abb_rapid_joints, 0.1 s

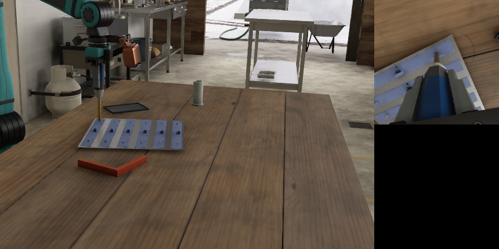R joints 34 -8 113 0 74 -19, 484 -283 145, 0 0 -100, 25 97 0, 31. Base. Camera 712 -1942 502, 4 96 -29, 100 -3 3
MoveAbsJ [33.8,-7.6,113.4,-0.2,73.8,-19.1], vmax, fine, tool0;
g_MoveTo 31.0;
Set_base [0.0,0.0,0.0];

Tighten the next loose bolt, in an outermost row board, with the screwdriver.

MoveAbsJ [33.8,-7.6,113.6,0.0,73.5,-19.1], vmax, fine, tool0;
g_MoveTo 0.0;
Set_base [-0.1,-0.2,0.0];
